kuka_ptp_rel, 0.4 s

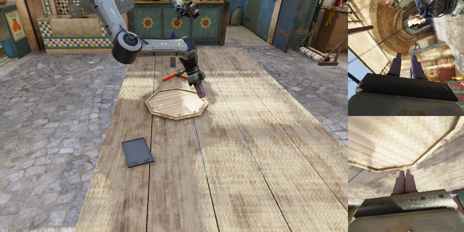R joints 38 38 -61 94 -58 -59 127, 516 -213 63, 42 -12 -90, 24 97 -1, 6. L joints 81 76 -120 117 33 43 130, 426 166 411, 20 -96 21, 61 -4 -79, 27. Torso joints 479. Base. Camera 537 -1257 595, -13 83 -54, 99 16 1

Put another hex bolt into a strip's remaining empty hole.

R: PTP_REL {A1 -0.05, A2 -0.66, A3 -0.11, A4 -0.54, A5 0.85, A6 -0.68, A7 0.19}
R: GRIP(0.2)
L: PTP_REL {A1 0.05, A2 0.08, A3 0.01, A4 -0.02, A5 -0.05, A6 0.07, A7 0.03}
